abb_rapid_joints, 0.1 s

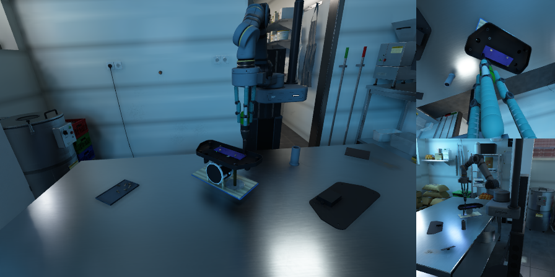R joints 42 -18 31 90 -19 71 -66, 533 -268 278, -1 1 -100, 37 -93 -1, 35. Torso joints 817. Base. Camera 1288 -438 512, -93 2 -37, 5 100 -5
MoveAbsJ [42.2,-17.5,31.1,89.6,-19.4,70.7,-66.1], vmax, fine, tool0;
g_MoveTo 35.4;
Set_torso [817.0];
Set_base [0.0,0.0,0.0];

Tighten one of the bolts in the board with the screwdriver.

MoveAbsJ [42.0,-17.6,31.5,90.1,-19.5,70.4,-65.6], vmax, fine, tool0;
g_MoveTo 0.0;
Set_base [0.0,-0.1,0.0];
